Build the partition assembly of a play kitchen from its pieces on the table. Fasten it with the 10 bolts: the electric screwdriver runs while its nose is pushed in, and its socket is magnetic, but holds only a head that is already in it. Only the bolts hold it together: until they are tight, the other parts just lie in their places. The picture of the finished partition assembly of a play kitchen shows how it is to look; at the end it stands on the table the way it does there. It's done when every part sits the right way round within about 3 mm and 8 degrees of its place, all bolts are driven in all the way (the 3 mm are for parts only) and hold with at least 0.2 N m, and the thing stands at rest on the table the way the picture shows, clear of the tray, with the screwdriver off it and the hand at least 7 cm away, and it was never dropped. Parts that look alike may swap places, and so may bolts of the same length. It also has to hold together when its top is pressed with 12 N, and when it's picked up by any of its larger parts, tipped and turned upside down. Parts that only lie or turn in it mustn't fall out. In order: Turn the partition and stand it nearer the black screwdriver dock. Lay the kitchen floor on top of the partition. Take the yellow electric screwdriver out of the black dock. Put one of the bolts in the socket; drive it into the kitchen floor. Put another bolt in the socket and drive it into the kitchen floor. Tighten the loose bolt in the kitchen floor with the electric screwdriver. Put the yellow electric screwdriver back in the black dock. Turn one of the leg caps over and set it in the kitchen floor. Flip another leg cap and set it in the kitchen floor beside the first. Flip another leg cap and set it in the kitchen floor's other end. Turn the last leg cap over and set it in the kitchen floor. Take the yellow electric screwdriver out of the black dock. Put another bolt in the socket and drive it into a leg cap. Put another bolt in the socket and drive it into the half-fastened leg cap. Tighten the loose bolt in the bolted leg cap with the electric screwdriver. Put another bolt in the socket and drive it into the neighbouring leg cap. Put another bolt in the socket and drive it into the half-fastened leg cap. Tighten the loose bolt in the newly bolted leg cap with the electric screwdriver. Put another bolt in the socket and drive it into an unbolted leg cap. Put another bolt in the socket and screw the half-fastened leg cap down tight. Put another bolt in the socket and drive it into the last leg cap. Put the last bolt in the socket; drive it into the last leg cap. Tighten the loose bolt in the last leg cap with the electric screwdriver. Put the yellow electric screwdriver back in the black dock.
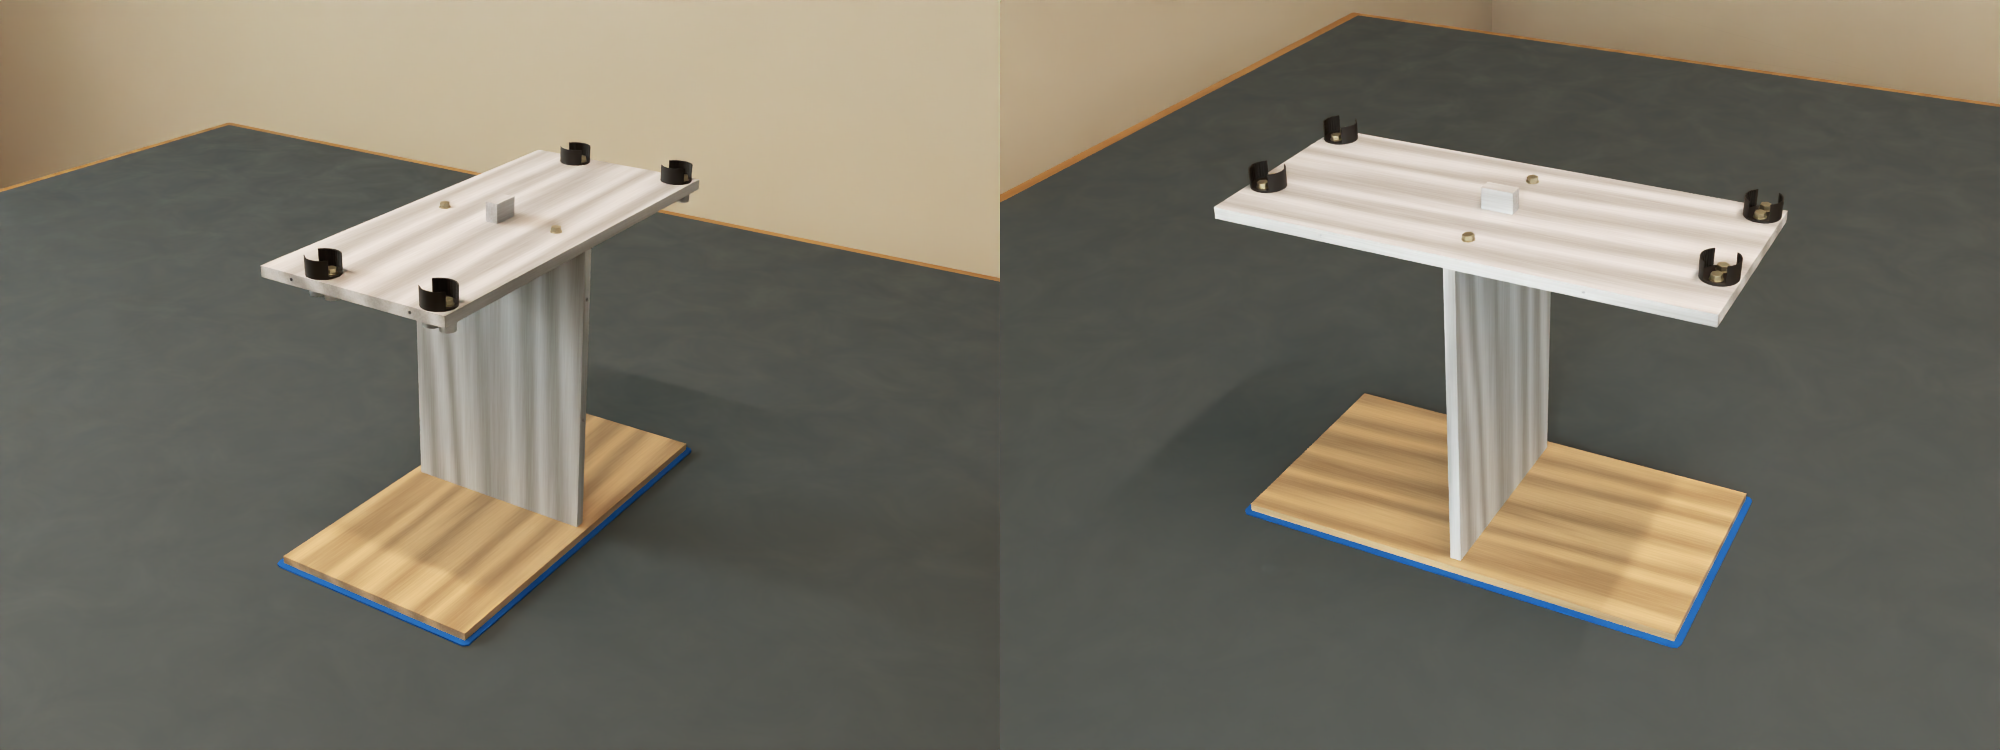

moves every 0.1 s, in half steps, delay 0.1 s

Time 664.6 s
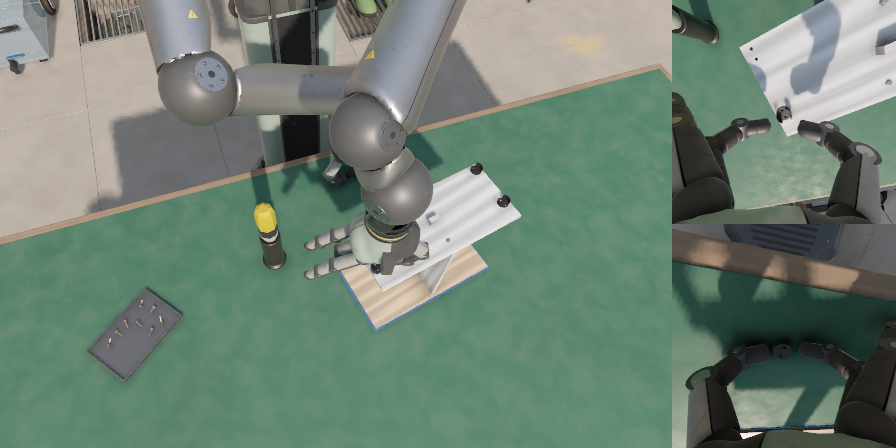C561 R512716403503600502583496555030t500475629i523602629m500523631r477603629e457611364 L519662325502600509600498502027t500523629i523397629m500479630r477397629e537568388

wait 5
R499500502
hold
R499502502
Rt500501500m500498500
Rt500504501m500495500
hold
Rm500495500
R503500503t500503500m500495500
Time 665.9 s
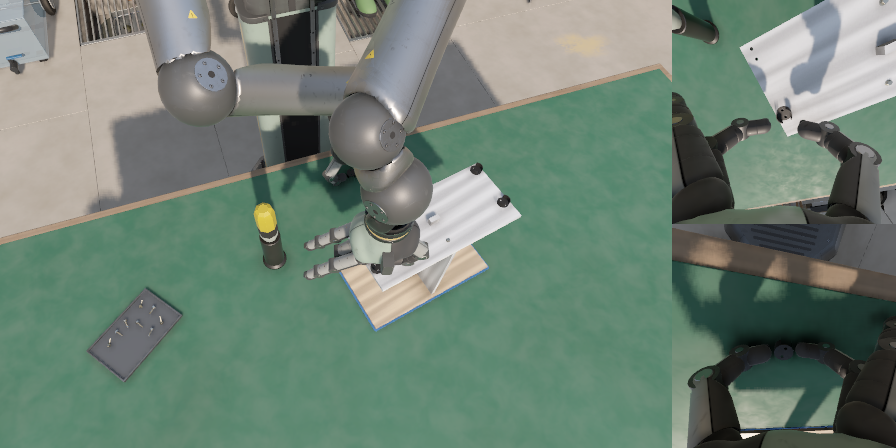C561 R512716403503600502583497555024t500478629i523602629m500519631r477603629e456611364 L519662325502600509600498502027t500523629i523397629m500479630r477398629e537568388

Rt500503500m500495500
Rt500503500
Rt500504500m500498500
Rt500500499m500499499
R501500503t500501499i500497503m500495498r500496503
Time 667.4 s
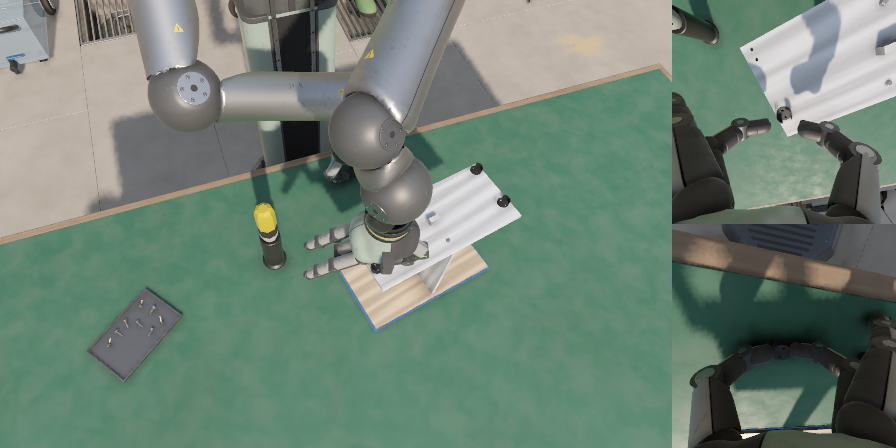C561 R512715403504600503583496555015t500480629i523592637m500513631r477591638e450618367 L519662325502600509600498502027t500523629i523397629m500479630r477398629e537568388

R501474503i500493504r500494504
R501470503i500494504r500495503
R501476503
hold
Ri500499500
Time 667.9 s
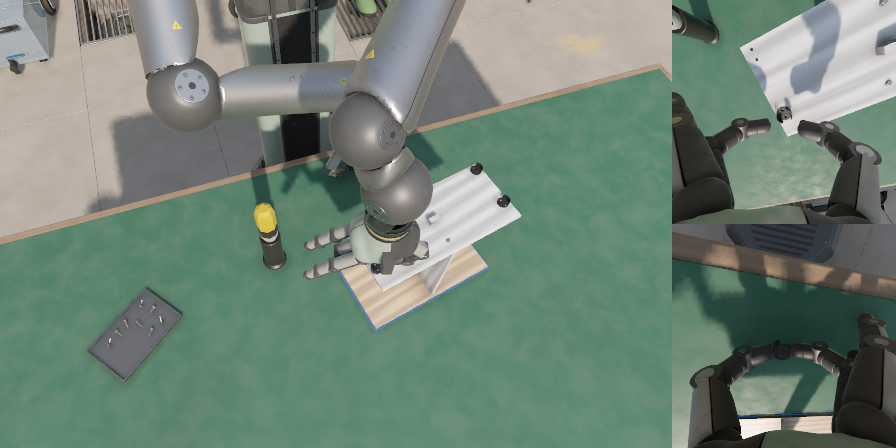C561 R512710403503600502583496555015t500480629i523584643m500513631r477583642e451616366 L519662325502600509600498502027t500523629i523397629m500479630r477398629e537568388

hold
hold
Ri500499500
Ri500499500
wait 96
Rm500495497
hold
hold
hold
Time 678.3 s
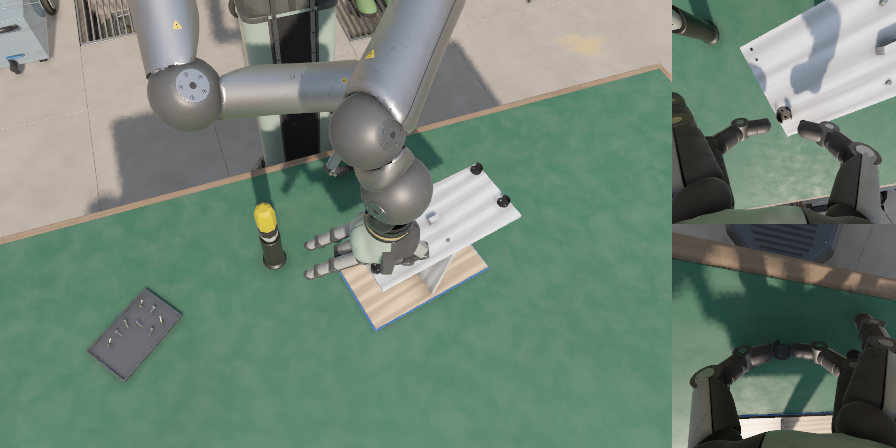C561 R512710403503600502583496555015t500480629i523582643m500513630r477583643e451616366 L519662325502600509600498502027t500523629i523397629m500479630r477398629e537568388

hold
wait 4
R500496500500502500500m500495498 Lt500502500m500497500
R503490499505504498500 L502492505t500504500m500495500
R505480493512510497500 L505486509501496503500
R509466484519516495500 L515480515504488511500
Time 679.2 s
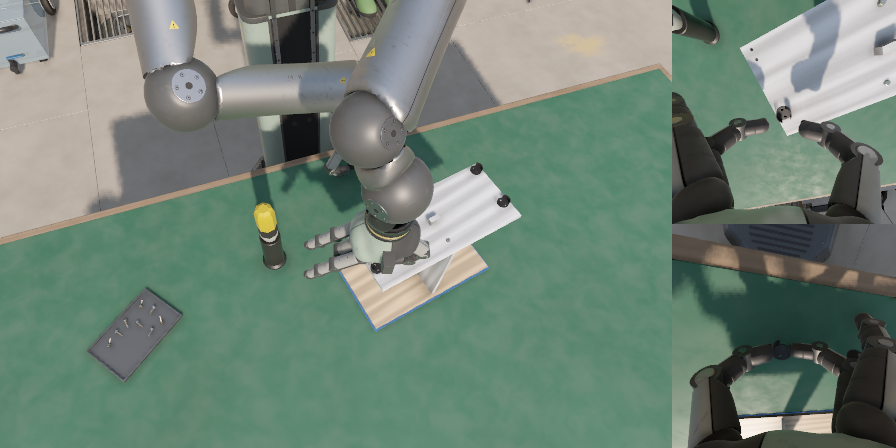C561 R512709403504600505584494553015t500480629i523582643m500513631r477583643e450616365 L519661325501600509600498502032t500525628i523397629m500476630r477398629e537567388

R517452477526520492500 L525474522507478518500
R519442471532526488500 L539468530510466526500e607476505
R519436467536528487500 L549464539515458535500
R518434469537528486500 L554464546518454538500e636496529
R516434468537526486500 L555466548522450540500e635506541
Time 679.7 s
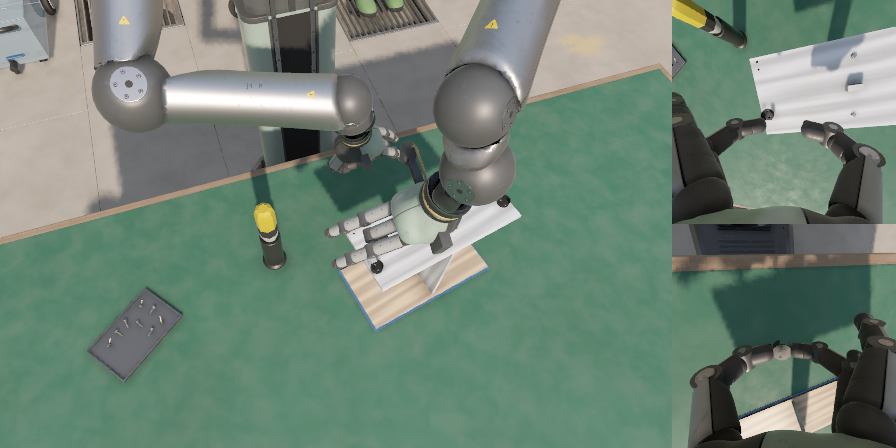C561 R517694396517594530592474528015t500480629i523582643m500513631r477583643e437611361 L527653332475596515593519531036t500527628i523397629m500474630r477398629e561562390

R513432466536526483500 L554464546522450540500
R510430467536526483500 L554466547524450541500
R510430467537524481500 L552466547525448542500
R507436468537524481500 L549472548525450542500
R507436468537524481500e457496508 L546472550525450542500
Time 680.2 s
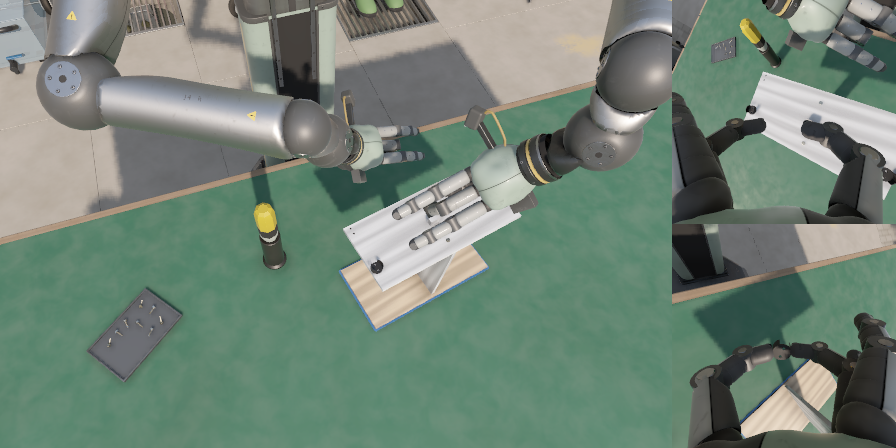C561 R521675386541575552589455494015t500480629i523582643m500513631r477583643e421609360 L541644343436576512556536574036t500527628i523397629m500474630r477398629e597569406

R507434470537522481500 L538474554525452542500
R507434470535522480500 L529480554525452542500
R505434469536522478500 L517486556525452542500
R502434466536520477500 L507488558527454542500
R500434465536518477500 L500492559526456544500
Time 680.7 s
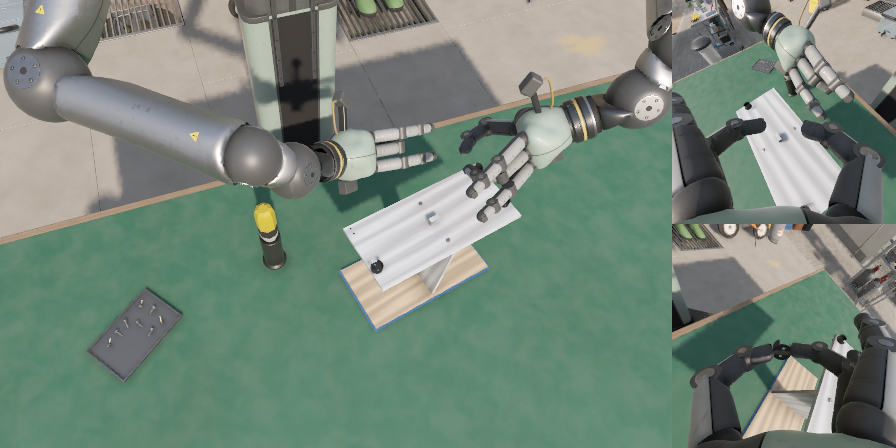C561 R523656377565545561575447460015t500480629i523582643m500513631r477583643e409610363 L548638357411545490503527596036t500527628i523397629m500474630r477398629e620588437

R499438467536518477500 L494496559526456544500
R499440467534516478500 L490496559528458545500
R502444470532514477500 L487496560529458548500
R507452479529512480500 L486496557530460546500
R512464492522510484500 L484498552529462543500
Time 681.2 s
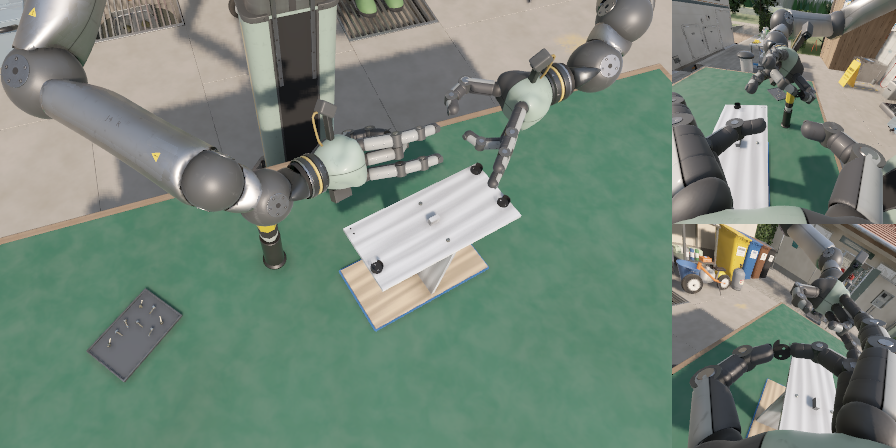C561 R524638367581508558554451432015t500480629i523582643m500513631r477583643e403617370 L547635373410512458457487589036t500527628i523397629m500474630r477398629e624601479

R521476503516506489500 L481498540523468538500
R527488514 L473498521517476531500
R529496519503502497500 L468498503513484521500
R523498517501502498500 L465500489506490511500e491524492
R518498514 L465500485
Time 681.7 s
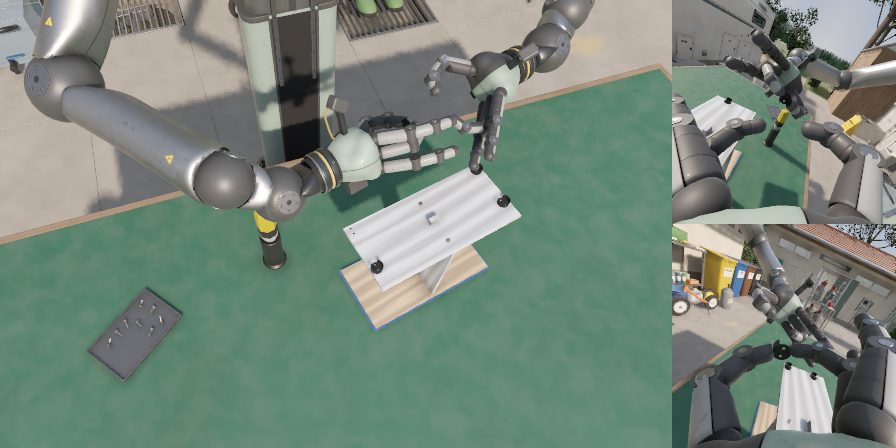C561 R531634370583500556550454427015t500480629i523582643m500513631r477583643e407622373 L540635377419499441446462575036t500527628i523397629m500474630r477398629e622604489

R509498510 L473498486
R501500507 L482498492
hold
hold
hold
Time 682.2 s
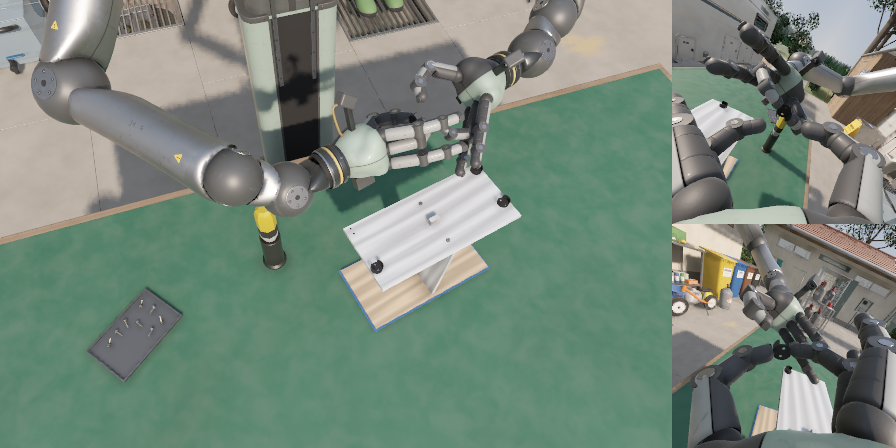C561 R533635371583500556550453427015t500480629i523582643m500513631r477583643e408623373 L536635375419499441446462575036t500527628i523397629m500474630r477398629e621607487

hold
hold
hold
hold
hold
hold
hold
hold
hold
hold
hold
hold
R499498502
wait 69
L496498498
L491498496499502502500
L486500492501502503500
L480500487500502504500
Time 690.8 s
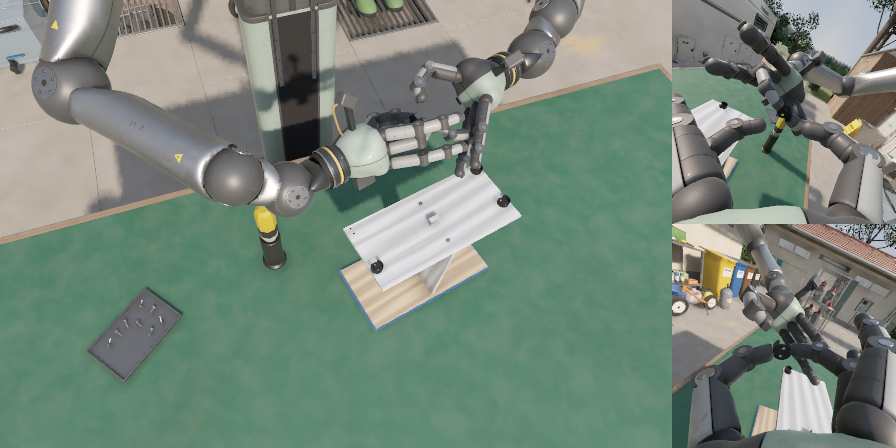C561 R533634371583500556550453427015t500480629i523582643m500513631r477583643e408623373 L536635374419498442446462575036t500527628i523397629m500474630r477398629e620608486

L478498486500502504500
L481496489
L485498494
L488498497
L493498497
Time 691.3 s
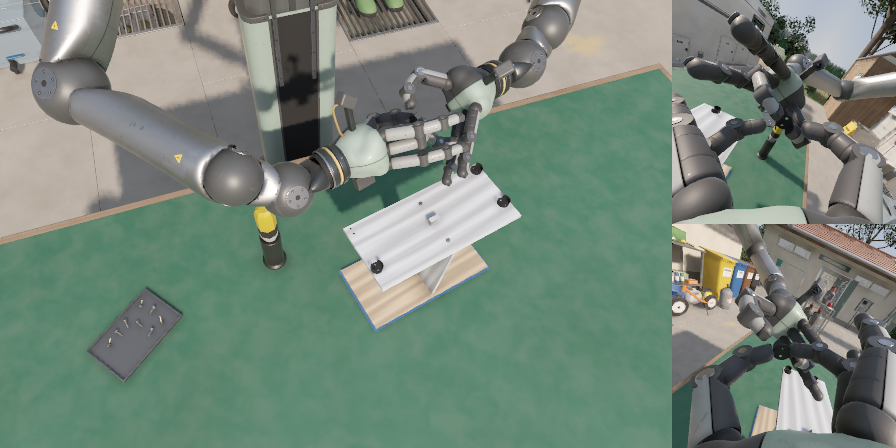C561 R533634371583500556549453427015t500480629i523582643m500513631r477583643e408623373 L531635371418496443448460576036t500527628i523397629m500474630r477398629e618613482

hold
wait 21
Lt500498500
Lt500495500m500503500
Lt500492500m500507500
Lt500490500m500510500
